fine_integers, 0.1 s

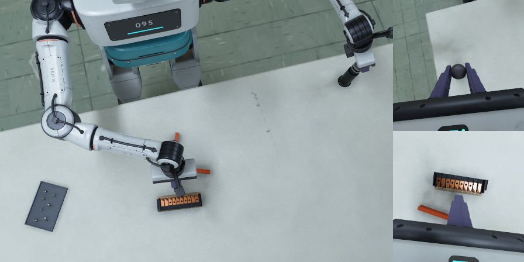R 552 -9 57, 20 -2 -98, -10 -99 0, 0. L 299 679 149, 4 45 -89, 100 -7 0, 36. Base. Camera 727 7 1278, -27 7 -96, 22 97 1
55181,-943,5711,31126,-1626,3227,0,29856,67945,14911,-20386,-18984,-4870,3587,0,0,0

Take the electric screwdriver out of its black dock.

55188,-942,5700,31125,-1625,3223,0,29926,67918,14922,-20386,-18984,-4870,2587,-14,0,-1
